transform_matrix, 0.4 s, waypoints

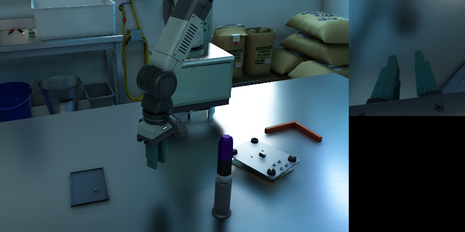R 402 -259 843, -3 -2 -100, 55 -84 0, 24. Camera 1160 -483 1364, -84 30 -44, 34 94 -1
matrix: 0.836 0.547 -0.033 0.402 0.547 -0.837 -0.023 -0.259 -0.040 0.001 -0.999 0.843; gripper: 0.024

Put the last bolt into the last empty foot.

matrix: 0.995 0.094 0.018 0.386 0.094 -0.996 0.001 -0.376 0.018 0.001 -1.000 0.821
